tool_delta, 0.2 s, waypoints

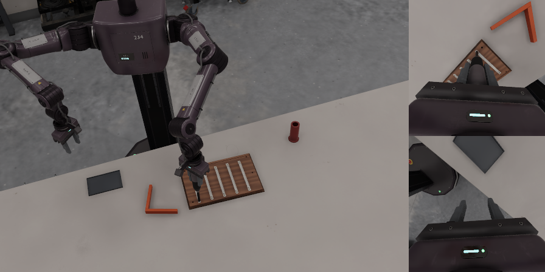R -653 1397 1220, 1 100 0, -47 0 -88, 50. L -130 1400 1018, 0 100 -1, -78 0 62, 31. Base. Camera 2324, -5 75 66, 100 7 0

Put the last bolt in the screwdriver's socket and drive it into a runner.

R500500500 L499500506500500500469 B500500500
